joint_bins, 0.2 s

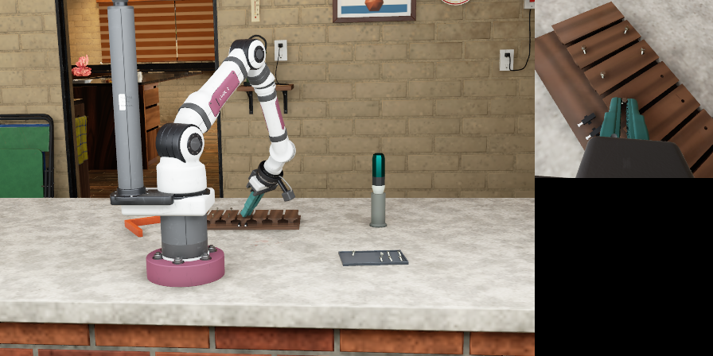R joints 30 47 110 64 46 -163, 437 -76 40, 45 46 -77, 78 -62 8, 6. Camera -1460 -347 487, 98 11 -18, 11 -99 -2

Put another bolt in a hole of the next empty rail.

128 128 129 132 128 123 67
